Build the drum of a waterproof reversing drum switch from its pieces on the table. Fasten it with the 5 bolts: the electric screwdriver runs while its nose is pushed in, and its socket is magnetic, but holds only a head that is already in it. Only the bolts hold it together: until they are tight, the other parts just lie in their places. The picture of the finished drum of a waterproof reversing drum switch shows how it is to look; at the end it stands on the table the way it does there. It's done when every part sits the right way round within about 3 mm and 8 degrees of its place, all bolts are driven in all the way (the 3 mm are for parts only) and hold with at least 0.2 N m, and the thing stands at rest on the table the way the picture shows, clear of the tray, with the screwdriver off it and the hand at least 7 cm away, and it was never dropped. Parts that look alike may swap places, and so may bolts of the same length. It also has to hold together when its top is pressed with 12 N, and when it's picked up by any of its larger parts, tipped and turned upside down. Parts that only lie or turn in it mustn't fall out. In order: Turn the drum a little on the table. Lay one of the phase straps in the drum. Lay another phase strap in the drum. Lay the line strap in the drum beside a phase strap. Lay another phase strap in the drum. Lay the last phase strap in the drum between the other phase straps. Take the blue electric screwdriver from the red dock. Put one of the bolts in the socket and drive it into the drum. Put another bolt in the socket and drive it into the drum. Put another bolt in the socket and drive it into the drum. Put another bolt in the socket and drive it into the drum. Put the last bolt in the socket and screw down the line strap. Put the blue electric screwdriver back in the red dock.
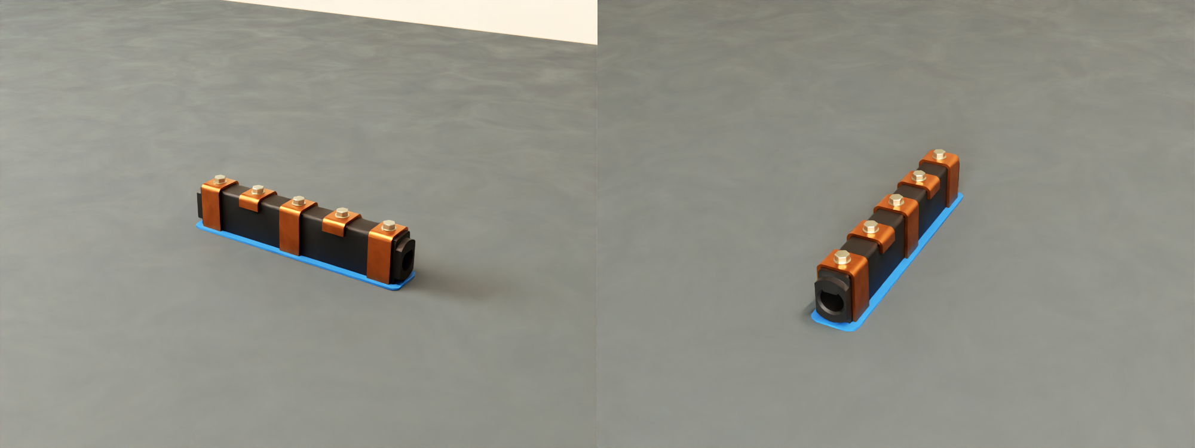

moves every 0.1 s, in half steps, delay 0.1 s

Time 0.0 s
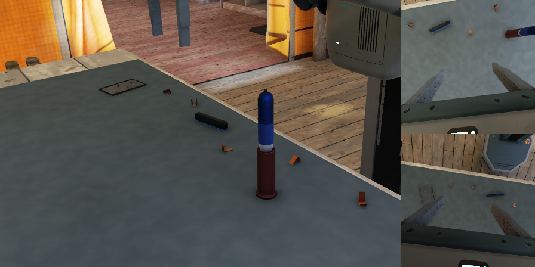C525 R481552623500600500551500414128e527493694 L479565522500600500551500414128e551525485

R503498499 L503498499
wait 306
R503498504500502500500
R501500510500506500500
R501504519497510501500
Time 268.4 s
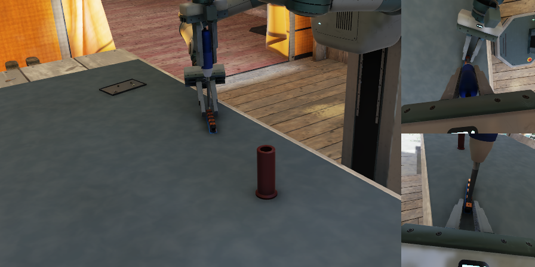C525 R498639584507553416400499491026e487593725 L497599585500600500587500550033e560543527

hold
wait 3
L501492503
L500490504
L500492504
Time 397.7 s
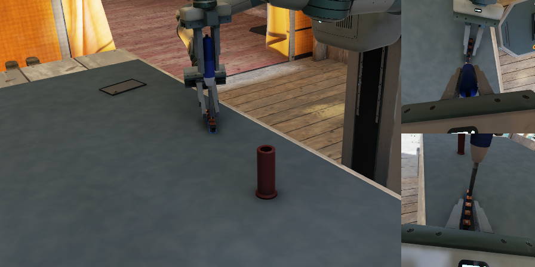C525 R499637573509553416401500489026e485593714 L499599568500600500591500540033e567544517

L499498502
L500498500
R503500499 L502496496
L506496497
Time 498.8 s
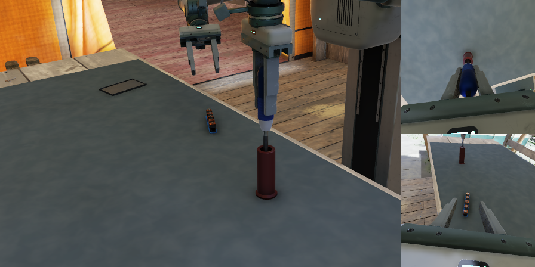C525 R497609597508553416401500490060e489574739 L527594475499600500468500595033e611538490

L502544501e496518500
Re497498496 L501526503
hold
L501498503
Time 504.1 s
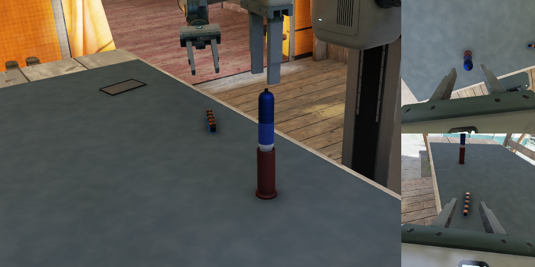C525 R497609597508553416401500490060e488574738 L527574475500600500468500595064e608528493

hold
hold
hold
hold
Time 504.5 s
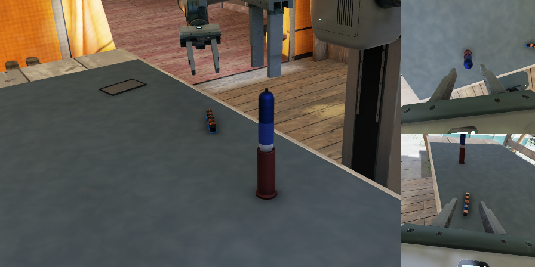C525 R497609597508553416401500490060e488574738 L527572475500600500468500595064e608527494

hold
hold
hold
hold
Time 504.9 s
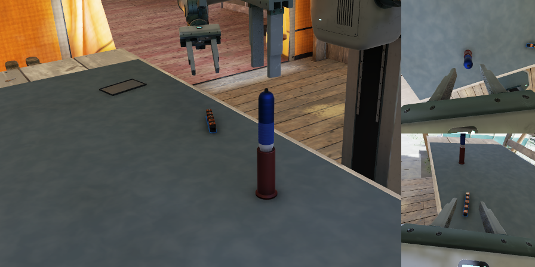C525 R497609597508553416401500490060e488574738 L527572475500600500468500595064e608527494

hold
hold
hold
hold
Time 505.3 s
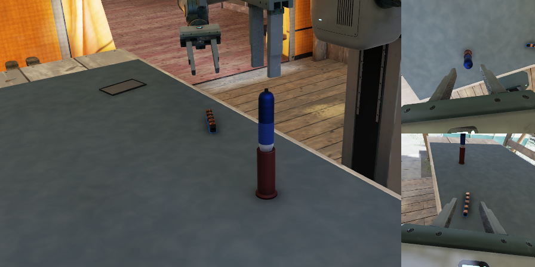C525 R497609597508553416401500490060e488574738 L527572475500600500468500595064e608527494

done
